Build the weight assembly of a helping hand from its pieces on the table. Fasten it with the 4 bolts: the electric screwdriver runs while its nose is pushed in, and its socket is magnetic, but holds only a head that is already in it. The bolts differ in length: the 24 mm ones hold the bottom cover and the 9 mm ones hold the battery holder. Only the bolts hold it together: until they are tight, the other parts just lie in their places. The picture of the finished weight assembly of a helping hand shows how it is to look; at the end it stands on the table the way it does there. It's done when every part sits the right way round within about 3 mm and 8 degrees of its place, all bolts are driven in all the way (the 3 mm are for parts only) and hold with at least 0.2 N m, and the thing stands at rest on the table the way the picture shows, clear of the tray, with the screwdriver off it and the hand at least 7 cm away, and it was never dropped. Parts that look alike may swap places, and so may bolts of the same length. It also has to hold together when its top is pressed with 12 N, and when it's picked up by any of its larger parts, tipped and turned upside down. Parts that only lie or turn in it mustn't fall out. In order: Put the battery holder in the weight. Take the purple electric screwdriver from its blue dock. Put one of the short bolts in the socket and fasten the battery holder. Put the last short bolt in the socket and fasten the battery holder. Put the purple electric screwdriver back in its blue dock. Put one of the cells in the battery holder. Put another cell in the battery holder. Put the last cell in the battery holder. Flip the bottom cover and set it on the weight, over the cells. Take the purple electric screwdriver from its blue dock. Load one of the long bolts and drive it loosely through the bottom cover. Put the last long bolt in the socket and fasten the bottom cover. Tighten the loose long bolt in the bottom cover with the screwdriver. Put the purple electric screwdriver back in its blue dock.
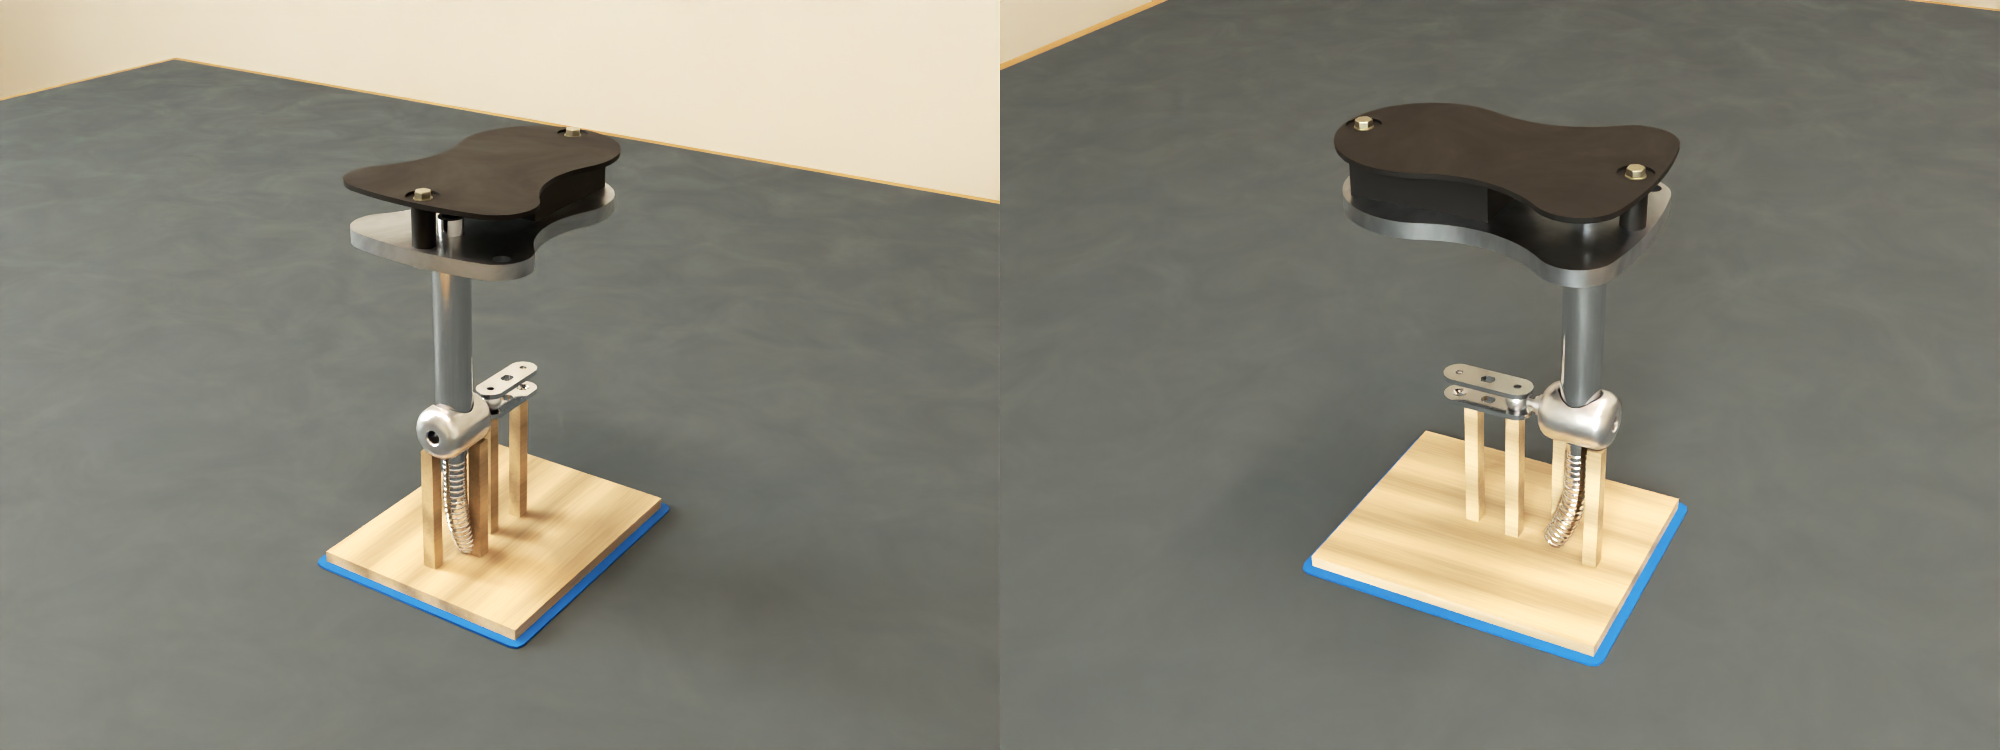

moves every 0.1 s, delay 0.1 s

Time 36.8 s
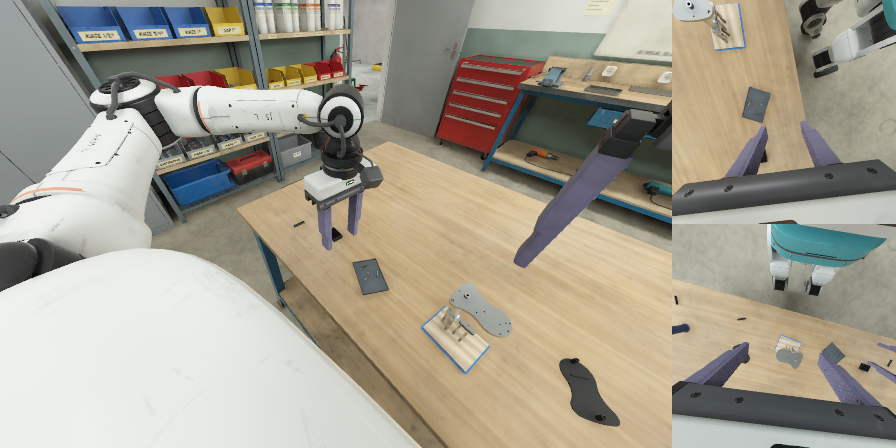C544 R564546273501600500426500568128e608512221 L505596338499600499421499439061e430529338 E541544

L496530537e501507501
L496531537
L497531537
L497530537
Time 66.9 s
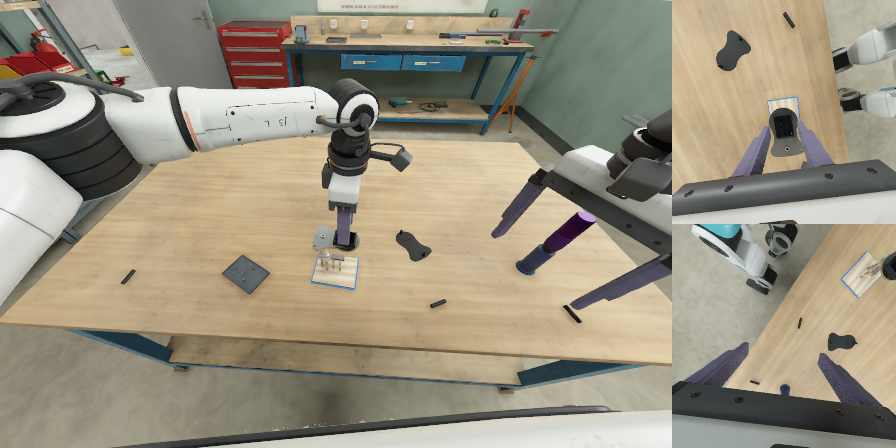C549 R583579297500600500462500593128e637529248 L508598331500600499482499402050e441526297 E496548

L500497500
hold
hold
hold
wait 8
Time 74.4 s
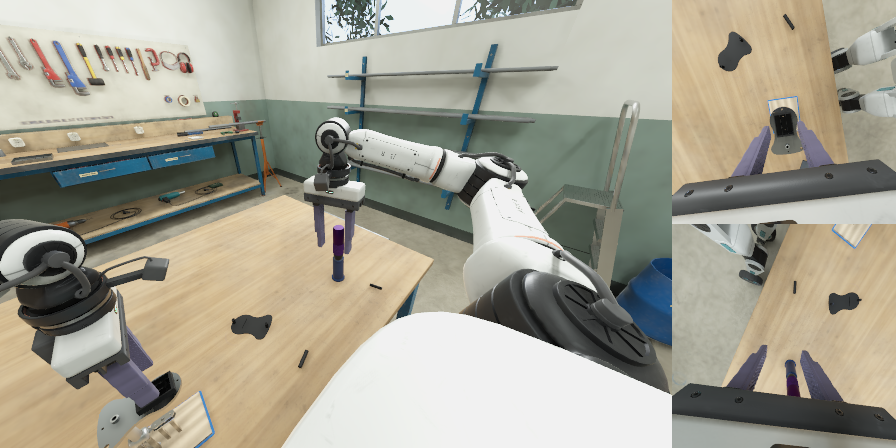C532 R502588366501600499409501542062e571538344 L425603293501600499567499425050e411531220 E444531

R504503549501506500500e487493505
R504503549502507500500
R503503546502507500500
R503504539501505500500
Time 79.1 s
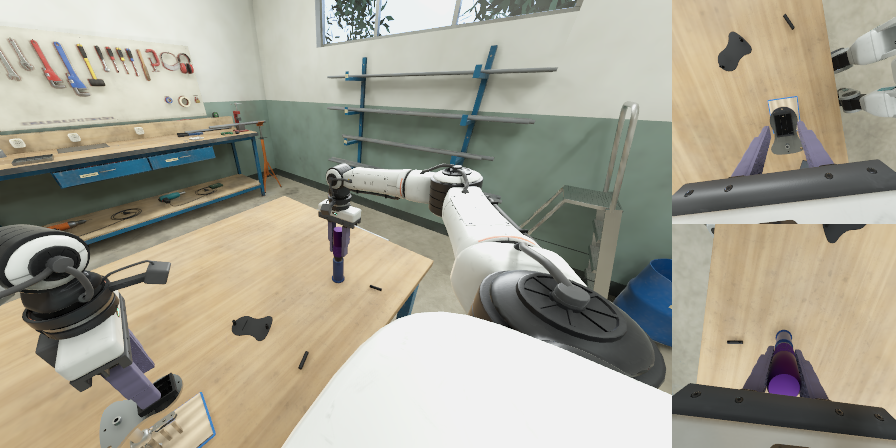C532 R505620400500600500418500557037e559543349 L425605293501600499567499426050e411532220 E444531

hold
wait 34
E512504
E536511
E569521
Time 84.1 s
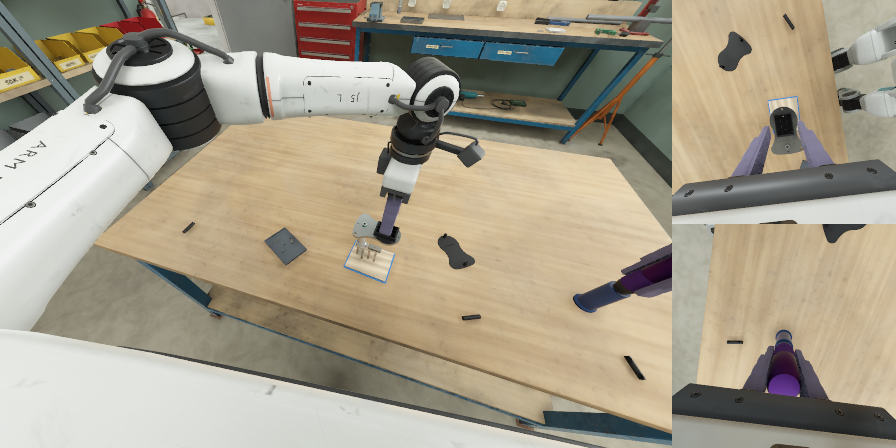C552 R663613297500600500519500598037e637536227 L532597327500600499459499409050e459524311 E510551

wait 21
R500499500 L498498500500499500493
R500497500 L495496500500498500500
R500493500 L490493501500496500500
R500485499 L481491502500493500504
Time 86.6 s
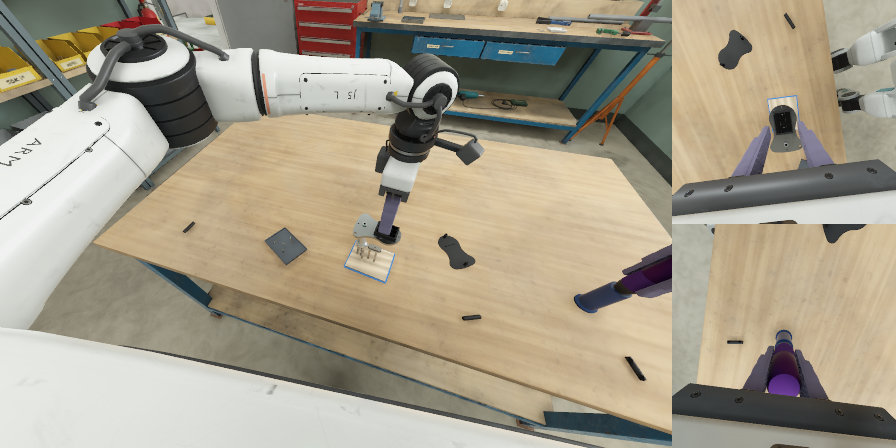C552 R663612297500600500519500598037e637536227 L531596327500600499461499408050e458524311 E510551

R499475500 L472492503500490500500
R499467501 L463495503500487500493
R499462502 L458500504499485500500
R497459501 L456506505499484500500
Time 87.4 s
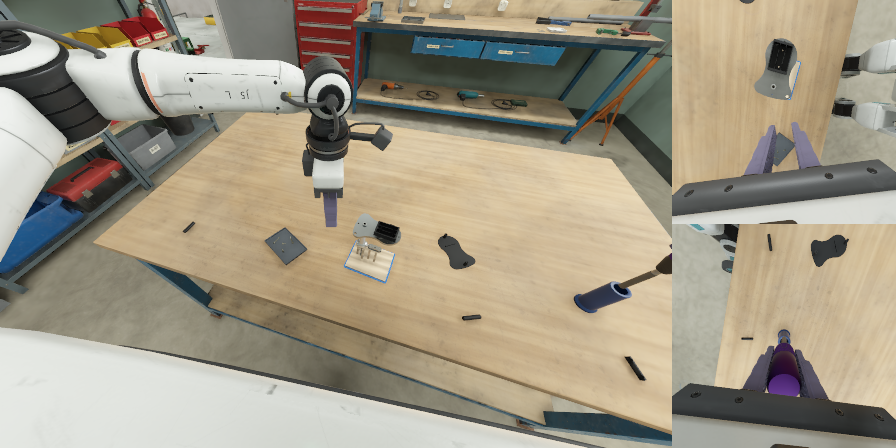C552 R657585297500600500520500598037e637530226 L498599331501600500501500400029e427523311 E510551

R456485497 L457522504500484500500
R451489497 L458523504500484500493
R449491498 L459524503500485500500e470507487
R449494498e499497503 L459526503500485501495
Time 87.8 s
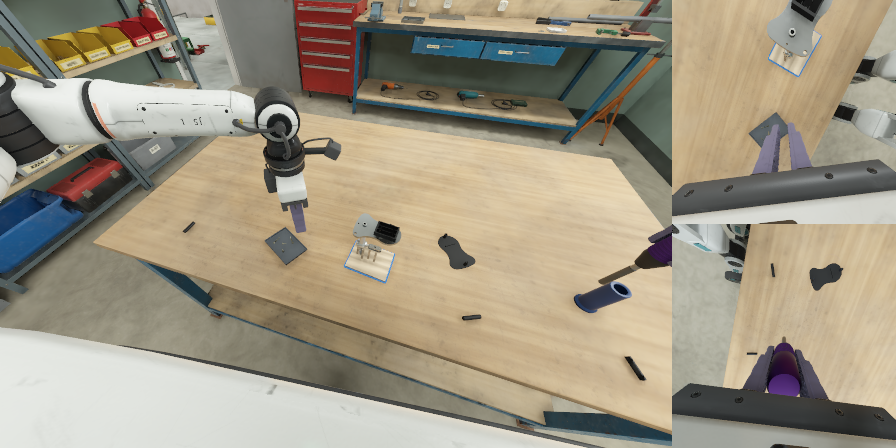C552 R638579296501600500520500598037e637529223 L479609333501600499525499403015e411528307 E510551

R448496498 L461526503500484501500
R447496498 L464528502500484500500
R447497498 L468527503500486500500
R447499498 L473523503500489500500
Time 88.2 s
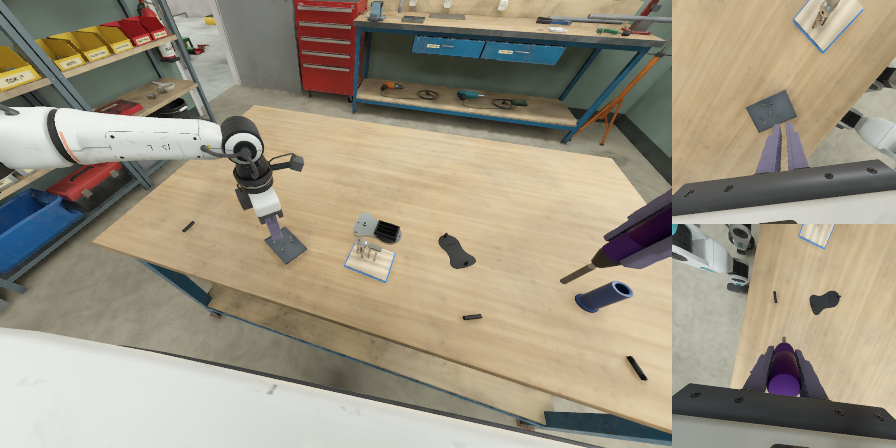C552 R615577295501600500520500598037e637527225 L462620334501600499548499412010e399531301 E510551

R448500498 L480518502500491500500
R448500498 L487512502500494500500
R447501498 L493507501500497501500
R448501498e490490529 L497503500
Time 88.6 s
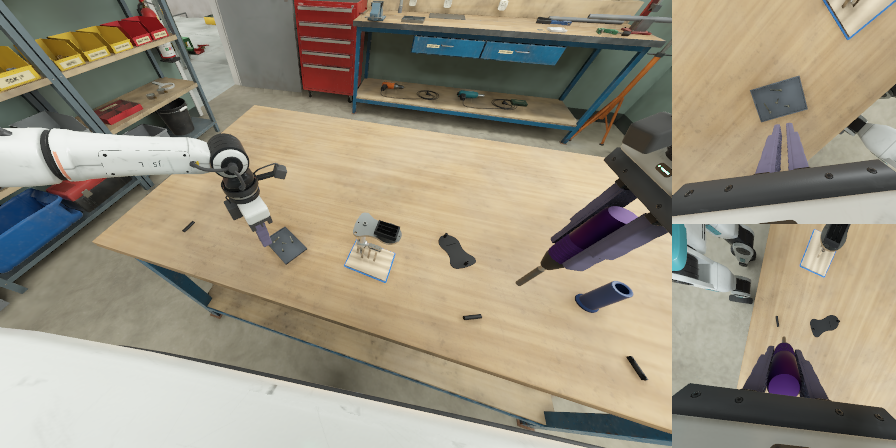C552 R592577295500600500520500598037e635525233 L454627335501600499557499418010e394535297 E510551

R449500498
R449501498 L500500500
R449502497
R448501498e477490535
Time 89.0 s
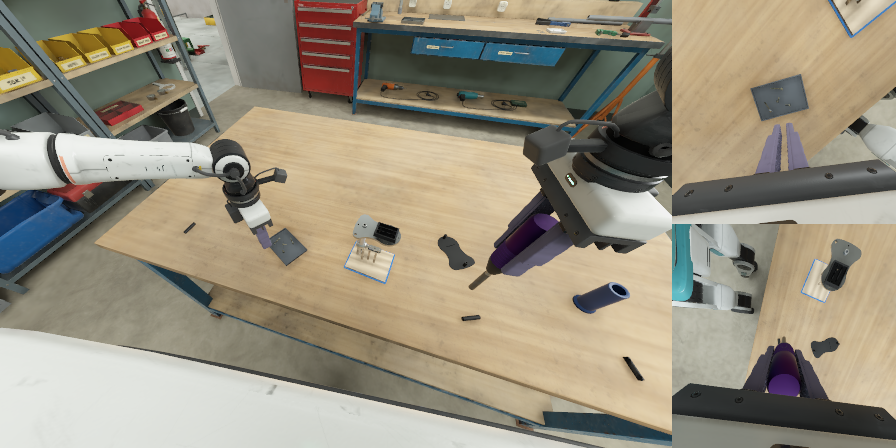C552 R569580294500600500520500598037e630523247 L454629335501600499558499418010e395536298 E510551

R449501498
R450499498
R453498499
R460499499
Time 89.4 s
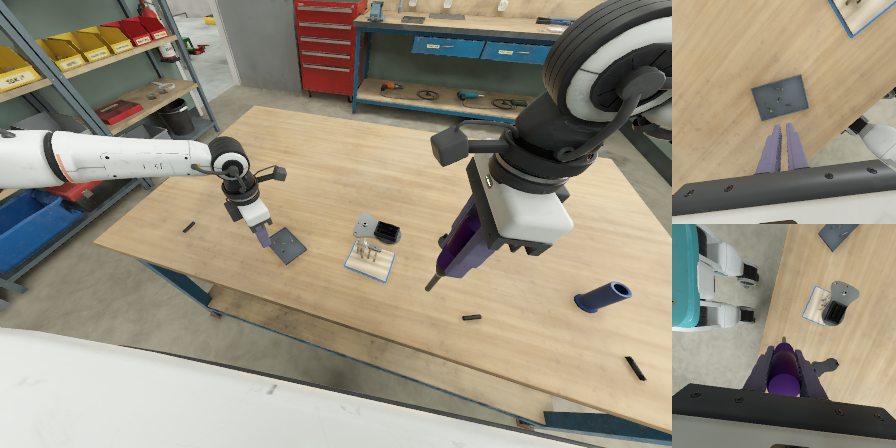C552 R547579293500600500519500598037e618518264 L454628335501600499558499418010e395535297 E510551

R470499499e478492518
R480498499
R489498499
R495499500
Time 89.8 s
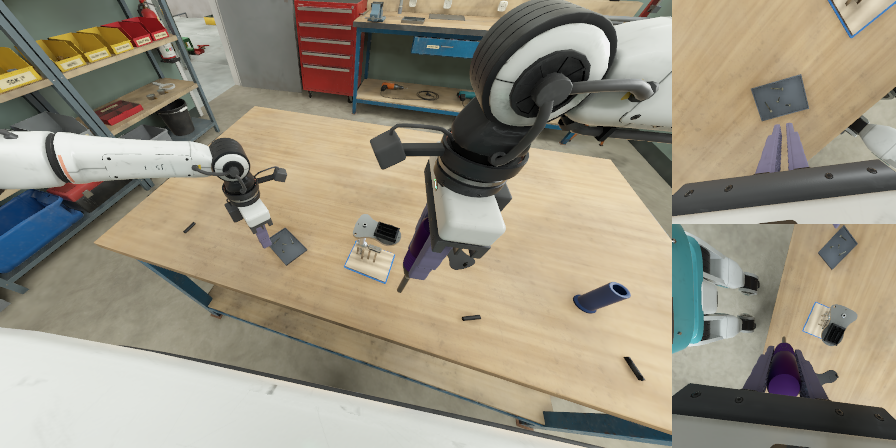C552 R535580293500600500520500598037e608516273 L454629335501600499558499418010e395536298 E510551

hold
R500498500
hold
hold
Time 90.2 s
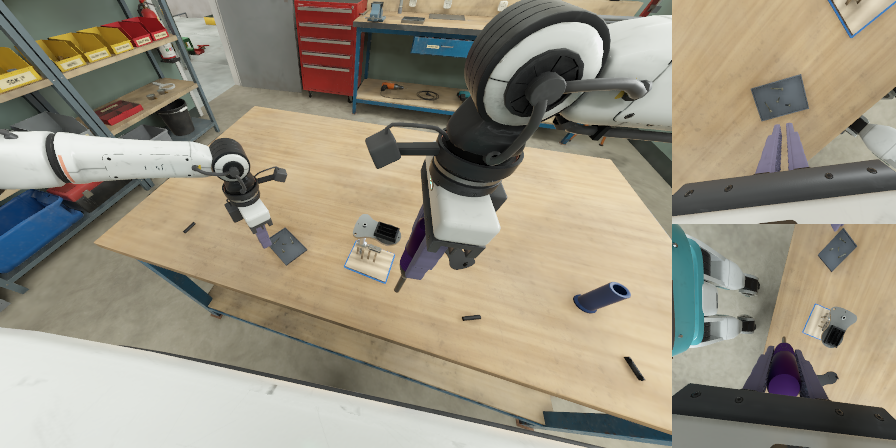C552 R534579293500600500520500598037e607515274 L454629335501600499558499418010e395536298 E510551

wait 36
L500500500500500499504
L501501501500497499500
L502503501500494500500
L505506501500488501500
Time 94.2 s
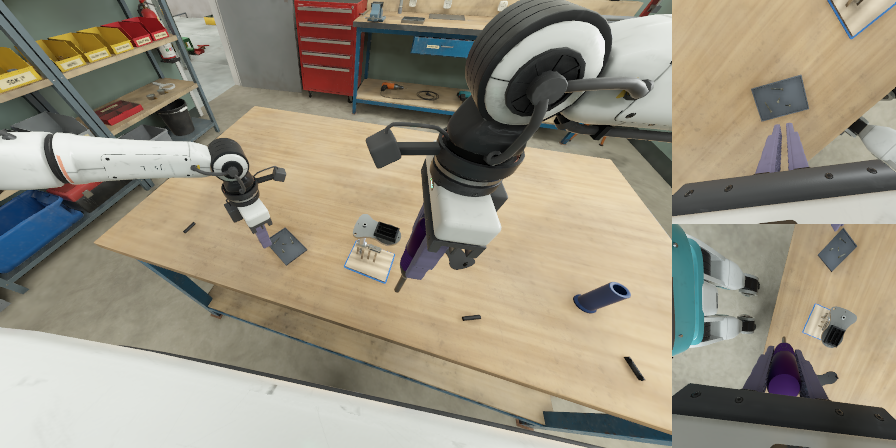C552 R534579293500600500519500598037e607515273 L454629335501600499559499420010e395536297 E510551

L507508502500482500500
L510510504501475500500
L512513505501470500500
L513514504500469500500
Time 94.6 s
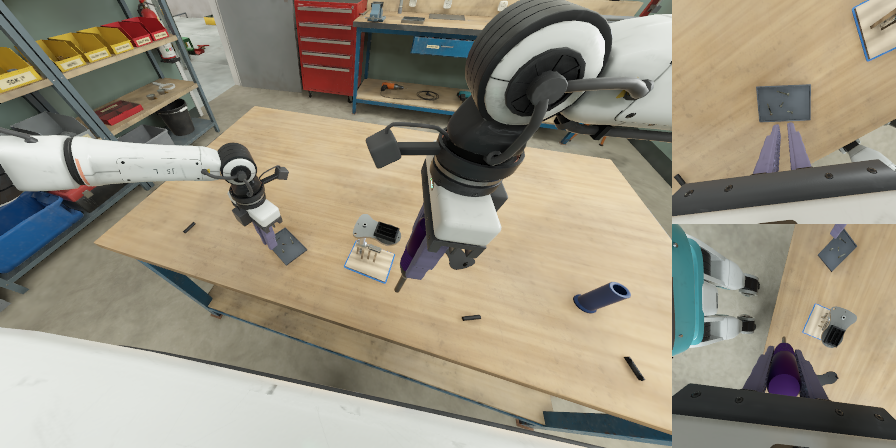C552 R534579293500600500520500598037e607515273 L457632336501600500579499438014e398538300 E510551

L511514504500470500500
L509513503500475500500
L507512502500481500500
L505510502501488500500
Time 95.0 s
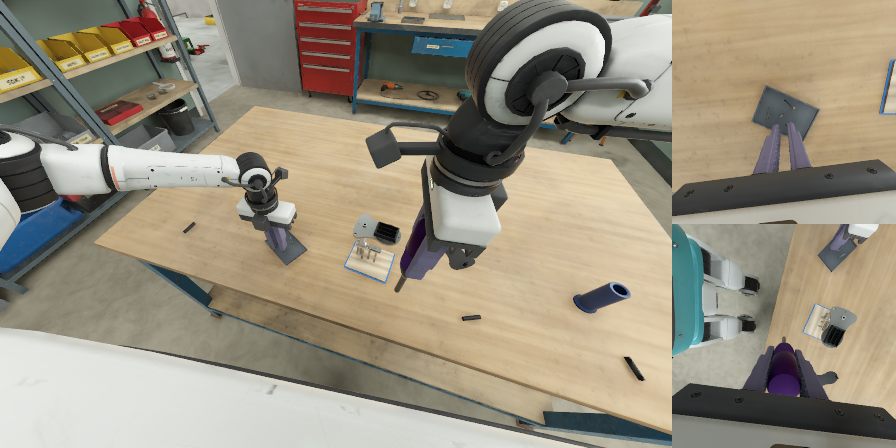C552 R534579293500600500519500598037e607515273 L462639338501600500597499478014e403542303 E510551

L503508501501494500500
L500507500
L499505500
L499504500
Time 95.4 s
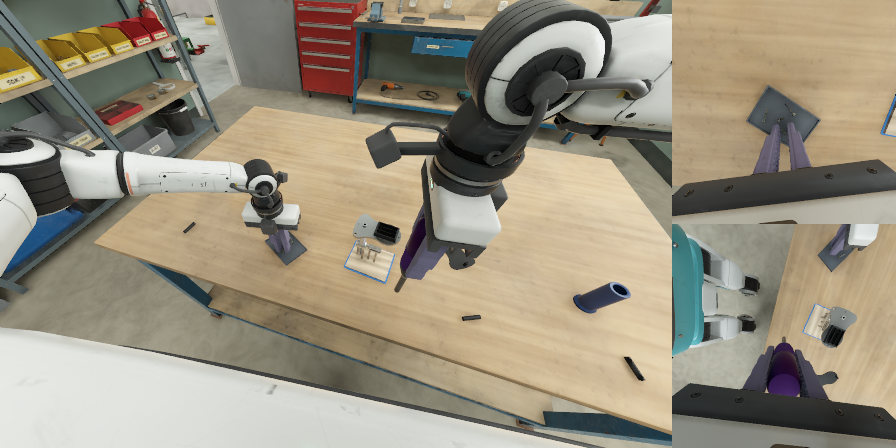C552 R534579293500600500519500598037e607515273 L464643338501600501599499490014e405544303 E510551

L500502500
L500501500
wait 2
L500501500500500500496
R500499500
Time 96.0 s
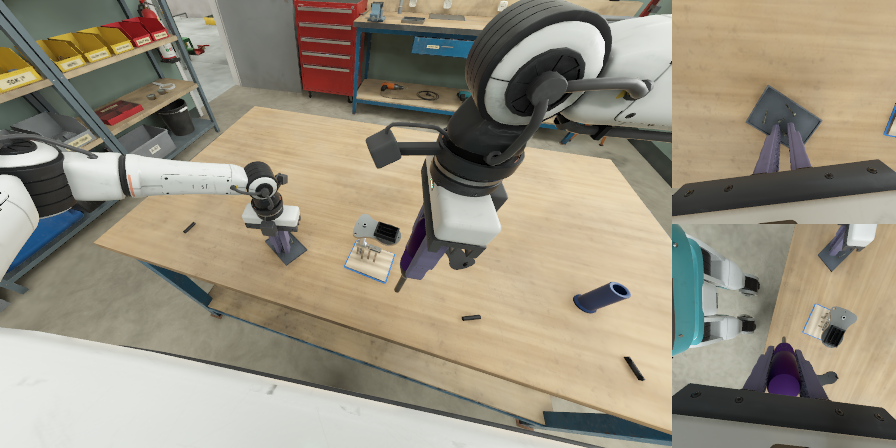C552 R534579293500600500520500598037e607515273 L464644338501600501599499490014e405545303 E510551

L500501500500500500496
L500501500500500500497
hold
L500501500500500500497
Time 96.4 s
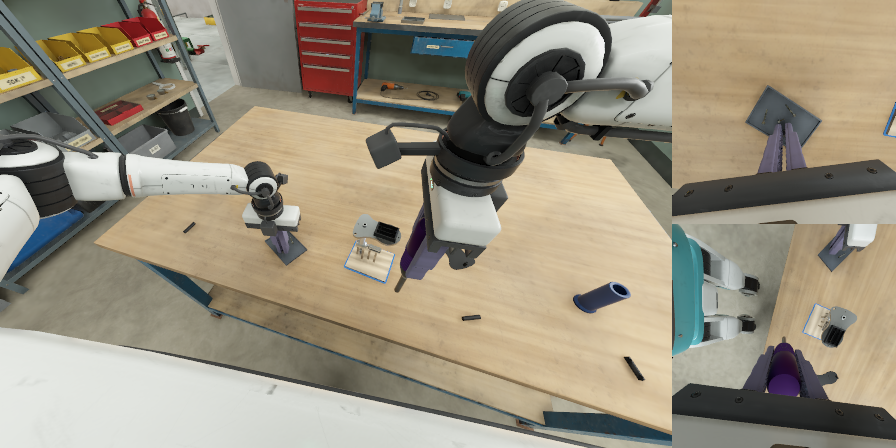C552 R534580293500600500520500598037e607515273 L464644338501600500599499489006e405545303 E510551

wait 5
R500499500
hold
hold
L500500500
L500498500
L501495499
L503492498
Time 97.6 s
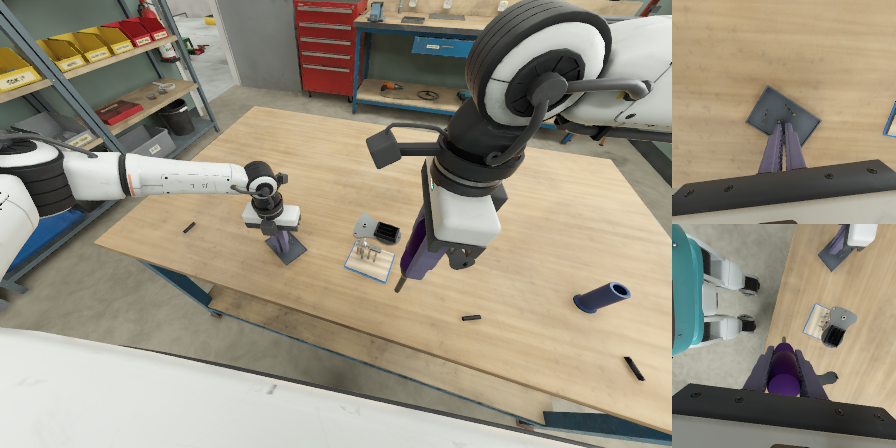C552 R534580293500600500519500598037e607515273 L464643338501600500599499489006e405545303 E510551

L506494497
L507498497e504496503
L506503498
L504505498
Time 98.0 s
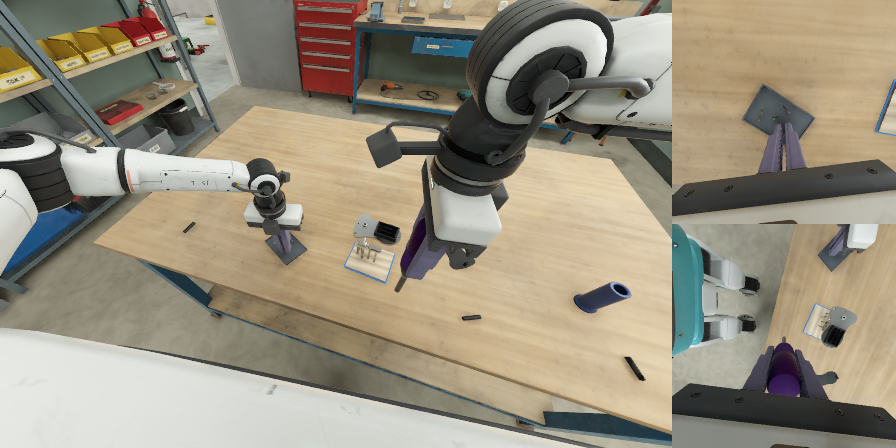C552 R534579293500600500520500598037e607515273 L466641337501600501599499490006e406543304 E510551

L501506499
L499505500
L500503500
L500501500
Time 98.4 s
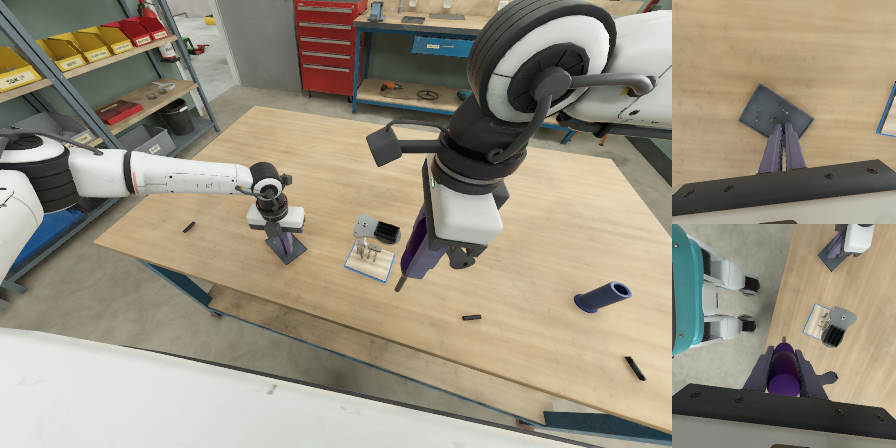C552 R534579293500600500520500598037e607515273 L467643337501600500599499489006e407544305 E510551

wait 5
L500501500500500500508
hold
hold
hold
hold
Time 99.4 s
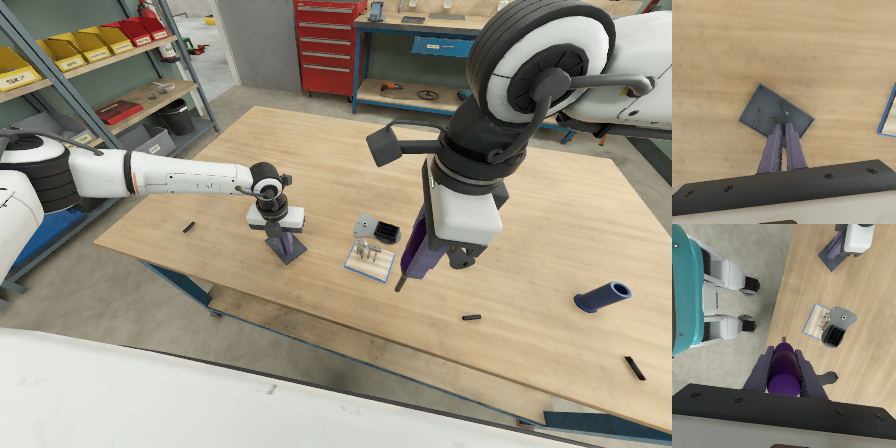C552 R534579293500600500519500598037e607515273 L467643337501600500599499490014e407544305 E510551

hold
L501500500
L501498500
L501496500
L500494500
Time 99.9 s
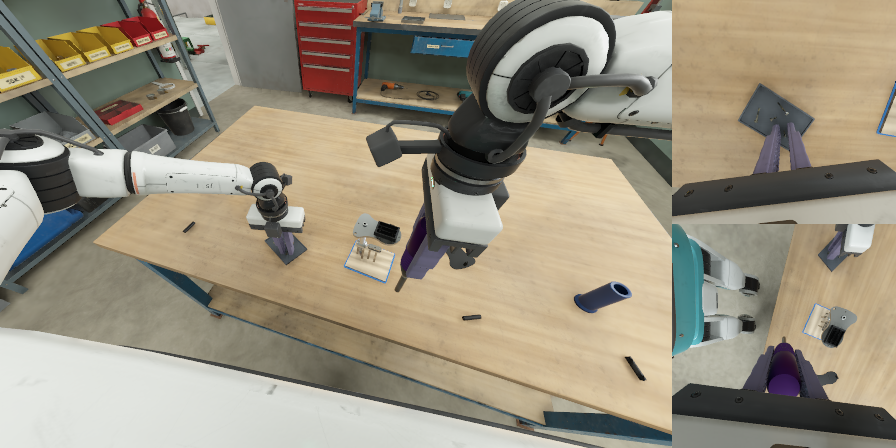C552 R534579293500600500519500598037e607515273 L467643337501600500599499489014e407544305 E510551

L500493500
L500494500
L500496500
L500498500
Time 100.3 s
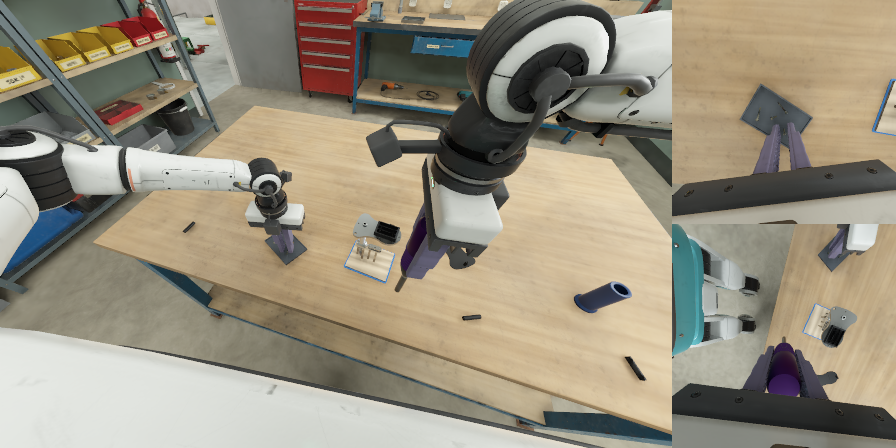C552 R534579293500600500520500598037e607515273 L467640337501600500599499489014e406543304 E510551

hold
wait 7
L500500500500501500496
L500499500500504500500
L499499500500509500500
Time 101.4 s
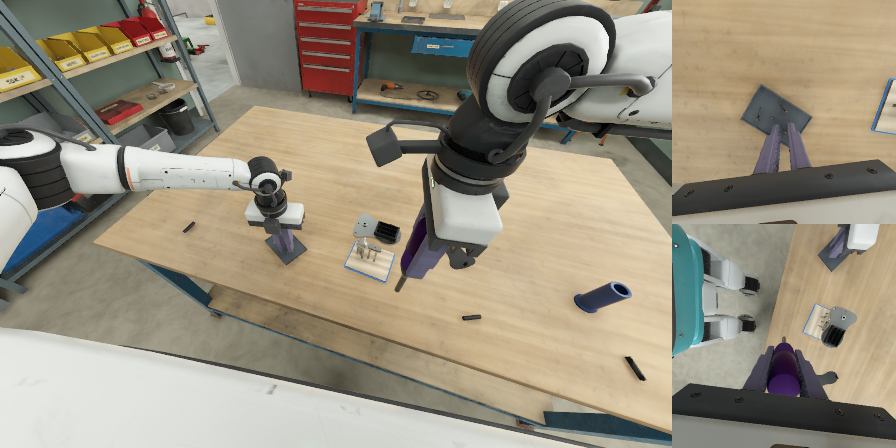C552 R534579293500600500520500598037e607515273 L467640337501600500599499488012e406542304 E510551

L499499500500516500500
L499500501500523500500
L499500502500529500500
L499499502500532500500
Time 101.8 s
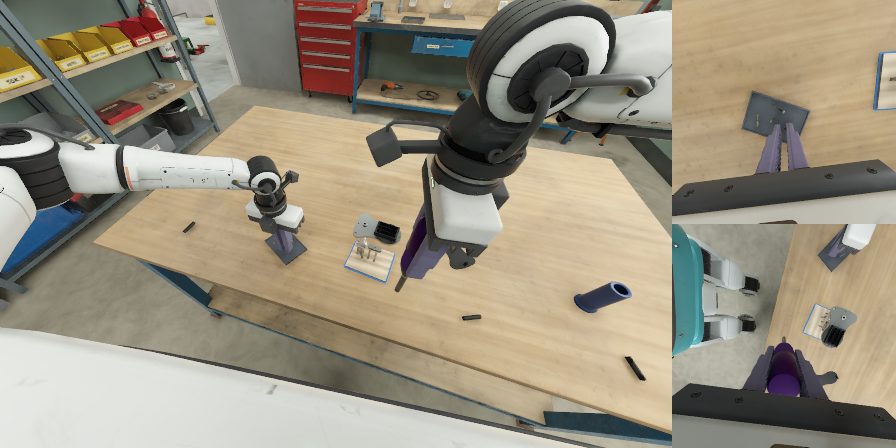C552 R534579293500600500520500598037e607515273 L466639337501600500592499461010e406542304 E510551

L499498502500534500500
L498499502500535500500e500496501
Re500499500 L498499502500535500500
L499499501499535500500
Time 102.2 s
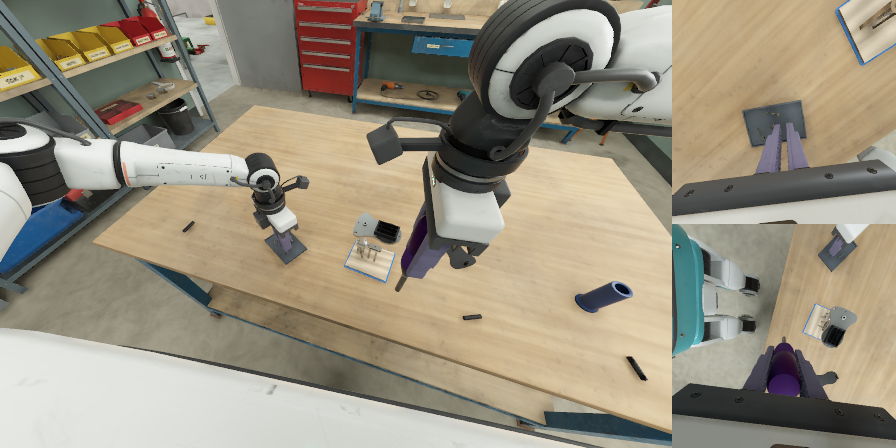C552 R534578293500600500520500598037e607515273 L466638338501600500560499420010e406540304 E510551

L499499502500535500500
L498500502500535500500
L498498502500535500500
L498499502500535500500
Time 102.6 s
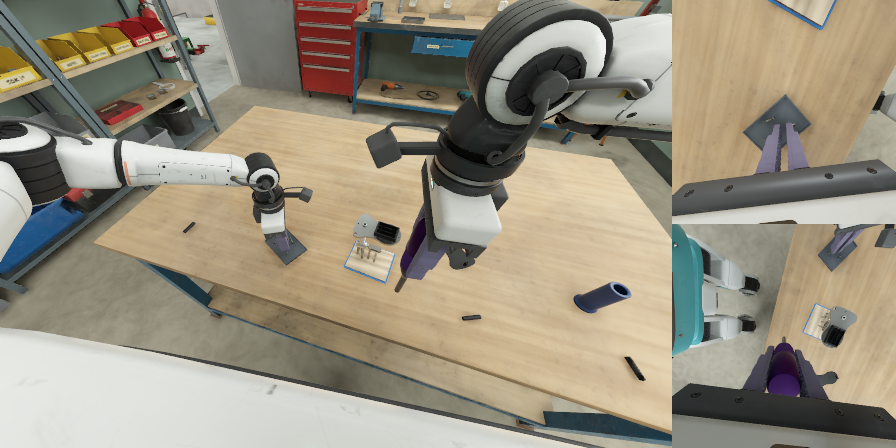C552 R534579293500600500519500598037e607515273 L465639339500600499510499401010e406540305 E510551

L499499502500536500500
L499499502500536500500
L498499502500535500500
L498499502500535500500
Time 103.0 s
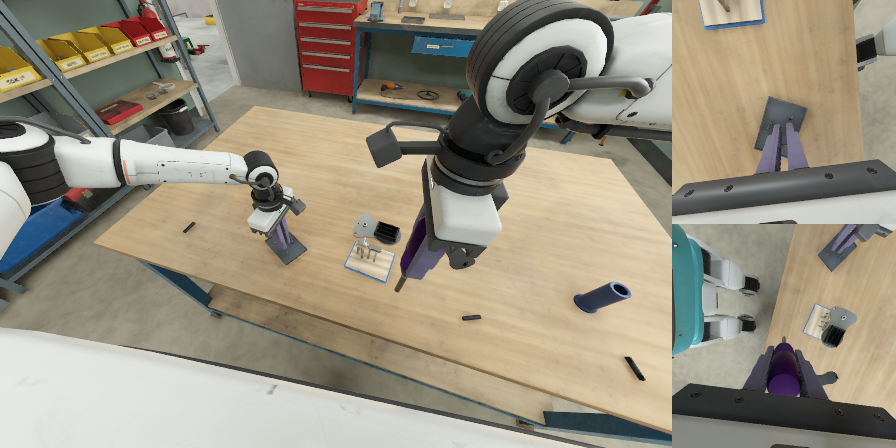C552 R534579293500600500519500598037e607515273 L465638341500600499457499410010e406540304 E510551

L499499502500534500500
L499499502500532500500
L499499501500528500500
L499499501500522500500
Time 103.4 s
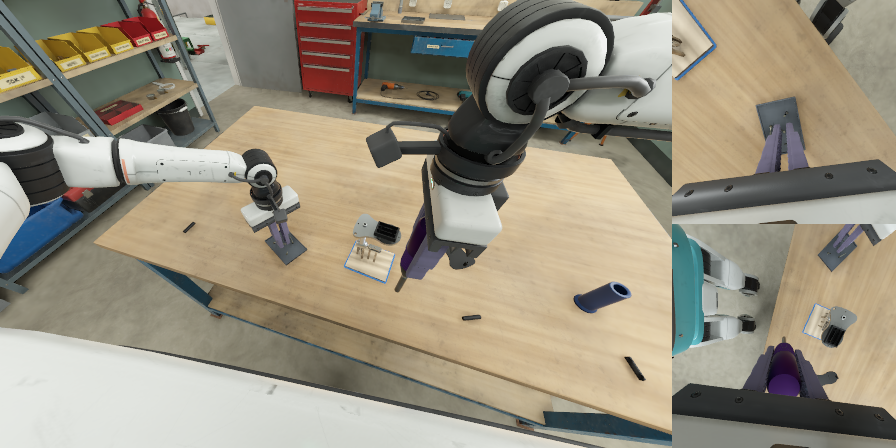C552 R534579293500600500520500598037e607515273 L464638342500600499419499442010e406540304 E510551

L499500501500514500500
L499500500500508500500
L500500500
hold
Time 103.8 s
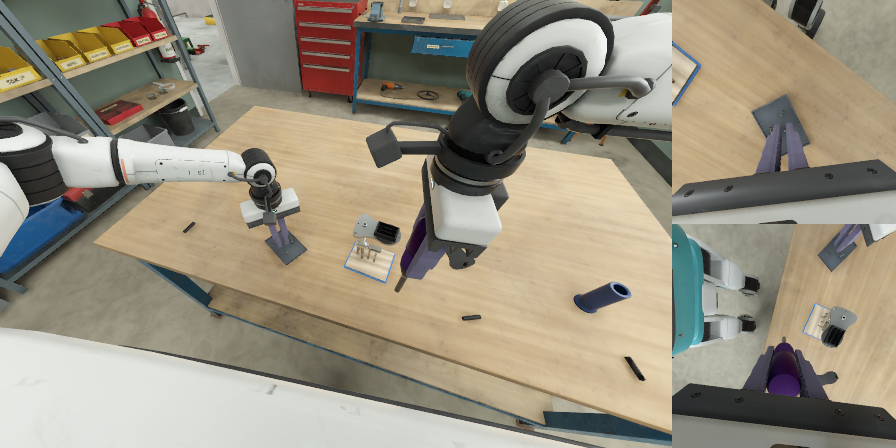C552 R534579293500600500520500598037e607515273 L464638342499600499409499459010e406540304 E510551

hold
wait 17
L500500499500501500500
L501501498500505500500
L502502497500510500500e503497502
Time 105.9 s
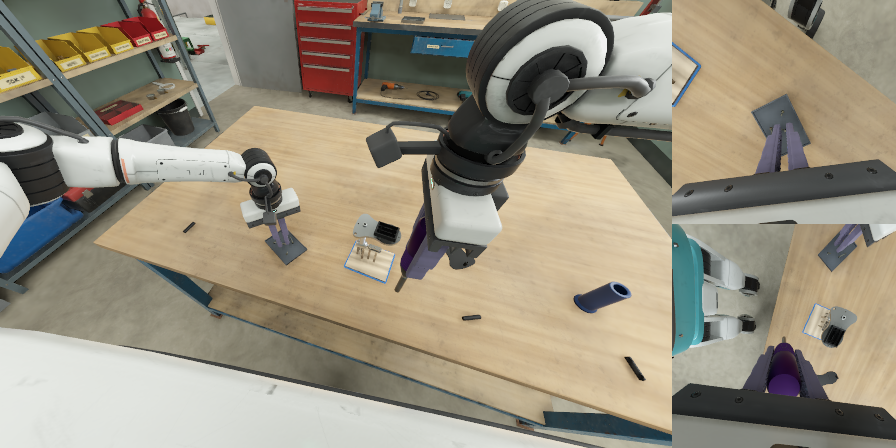C552 R534579293500600500520500598037e607515273 L464638342499600499409499459010e406540304 E510551

L504504496500519500500
L506505494500526500500
L505507493500525500500
L504508495500520500500
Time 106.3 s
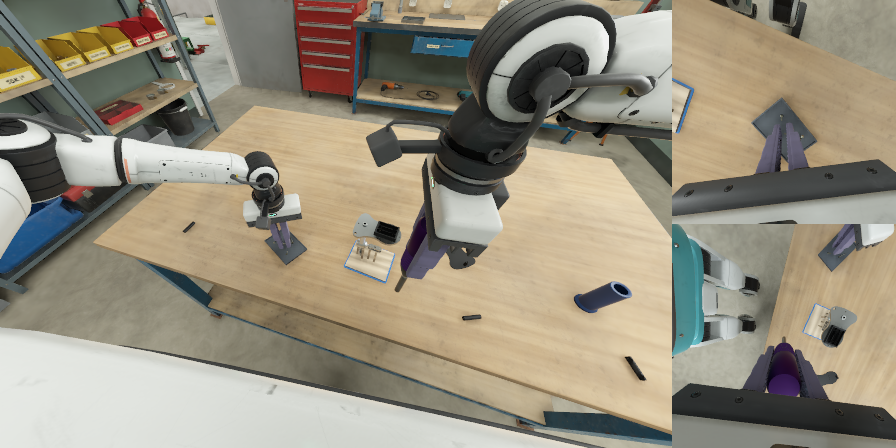C552 R534579293500600500520500598037e607515273 L466639340499600500401499485010e407539305 E510551

L502507497500512500500
L500506499
L500505500
L500504500
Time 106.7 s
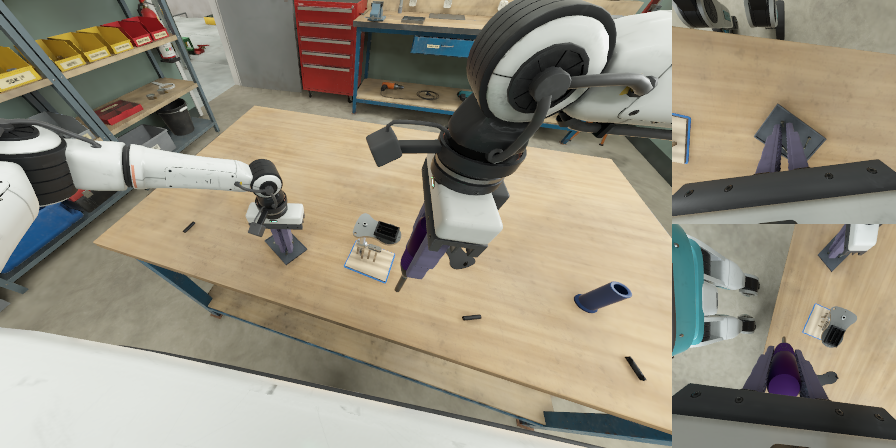C552 R534579293500600500520500598037e607515273 L467642339499600500400499505010e408541305 E510551

hold
hold
hold
L500501500500500500490
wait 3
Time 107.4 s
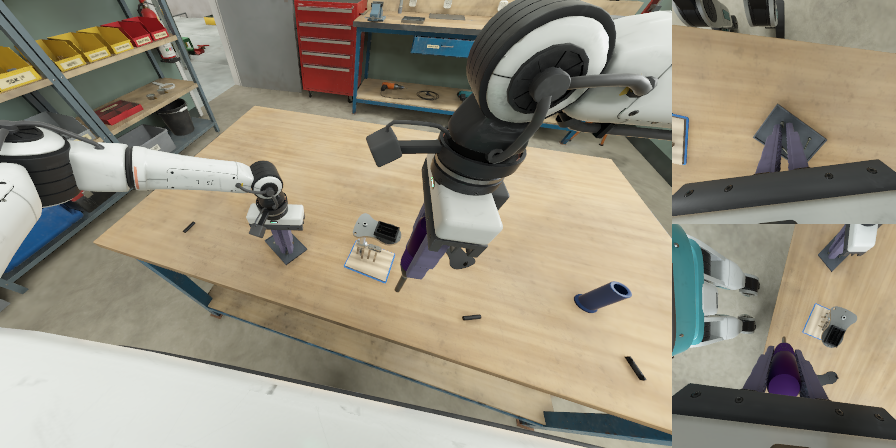C552 R534579293500600500519500598037e607515273 L467643339499600500400499505010e408541305 E510551

hold
hold
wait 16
R497499501 L500500499
R492500501 L500498499
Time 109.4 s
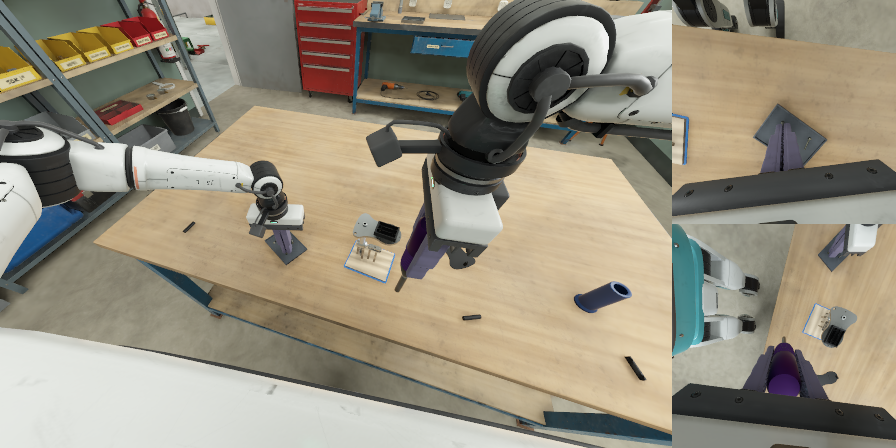C552 R534579293500600500520500598037e607515273 L467643339499600500400499505002e408541305 E510551

R486502502 L502495498500498498500
R480503504 L506490496499495496500
R477503504 L511487492497491492500
R476503504 L517485488495487487500
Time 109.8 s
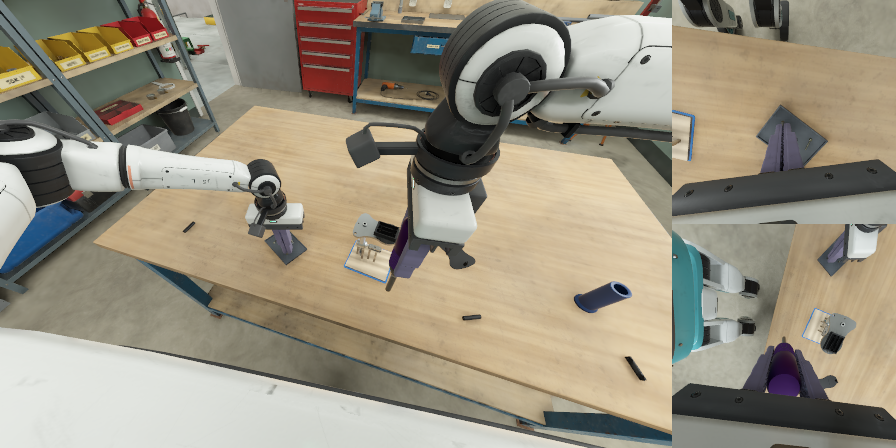C552 R528580294500600500519500598037e601515277 L468641338502600499400502501002e406541305 E510551

R480503503 L523484482493483483500
R486502502 L529483478491480480500
R493500501 L532484476489478478500
L532486476487478477500
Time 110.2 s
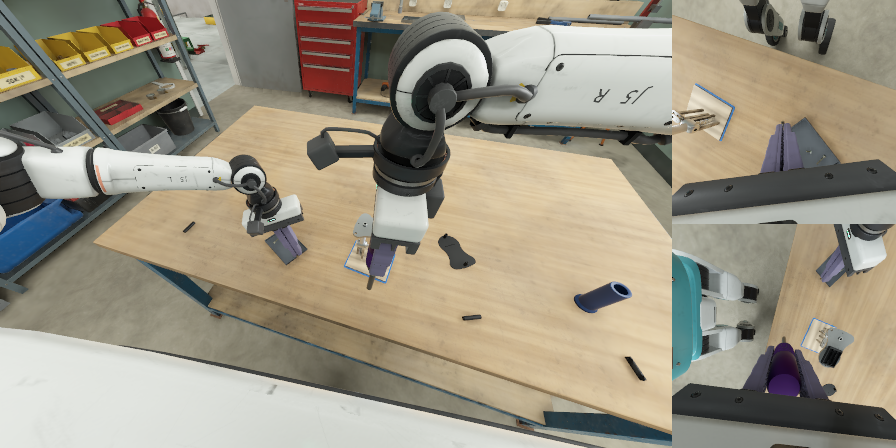C552 R520582296500600500520500598037e594515282 L478634330527596493406524475002e398542300 E510551

L532489475484479478500e483512484
L533489474482480478500
L532489474481481478500
L531491474479483479500
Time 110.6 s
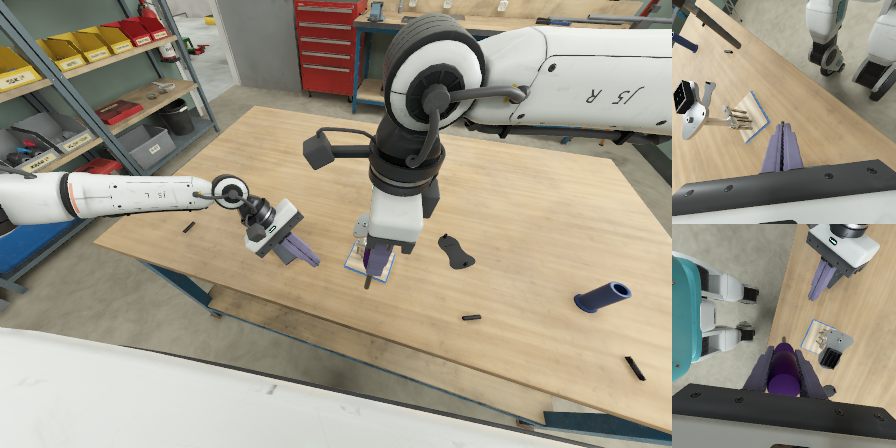C552 R519582296500600500520500598037e593515282 L492628319560579486432541440002e391547293 E510551

L531491474478485479500
L531491475477486479500
L530491476476488480500
L529491476475490481500
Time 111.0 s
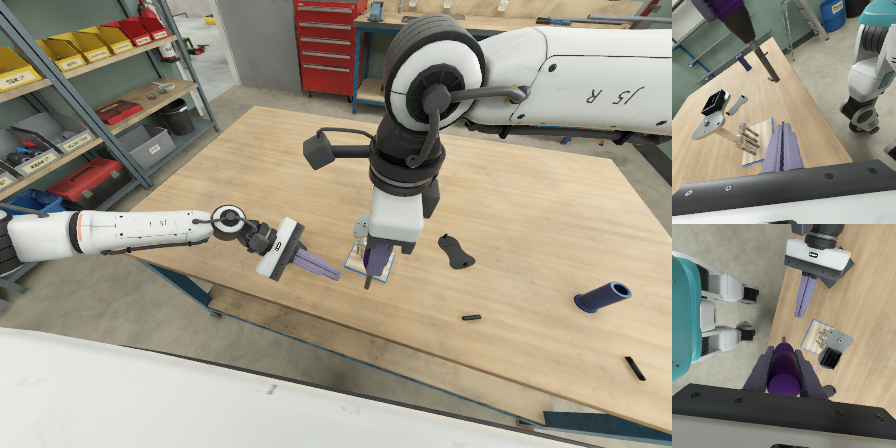C552 R519582296500600500519500598037e593515282 L506624307584551482462532413002e388559286 E510551

L526491478477492483500
L521491483481494485500
L515493488486496489500
L509496492491498493500
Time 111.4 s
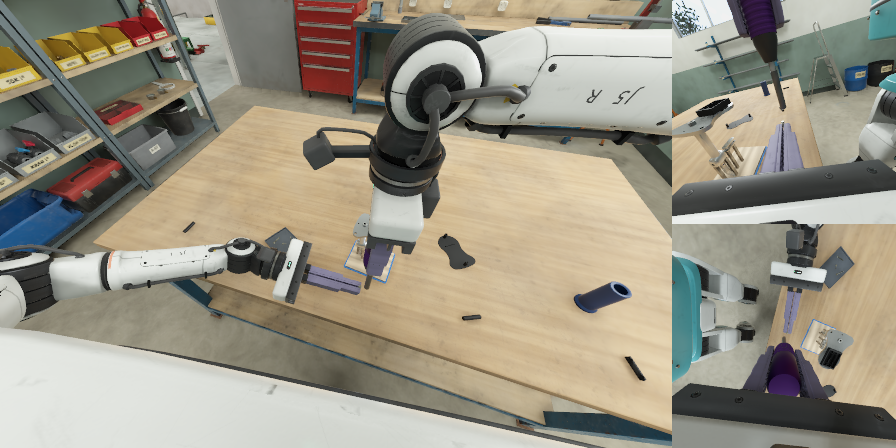C552 R519582296500600500520500598037e593515282 L517620298596521480478507403002e391574279 E510551

L505498495496499496500
hold
hold
hold
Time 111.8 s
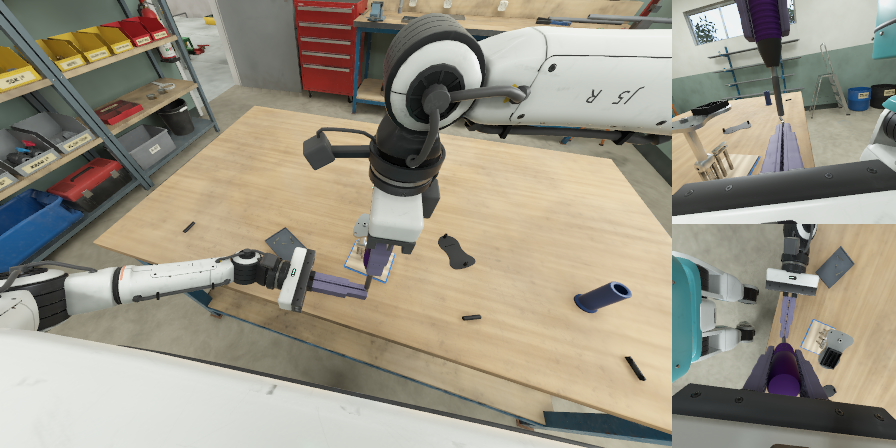C552 R519582296500600500520500598037e593515282 L520619296597513481481501402002e393578277 E510551

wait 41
R500500500
R500502500
R500504500
R500504500
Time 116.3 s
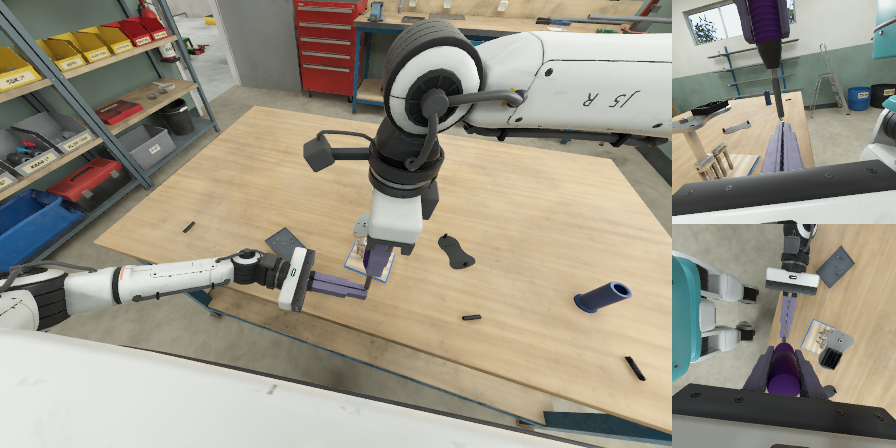C552 R520583296500600500519500598037e593516282 L520619296597513481481501402002e393578277 E510551

R500504500 L500499500
R500504500
R500504500
R500504500
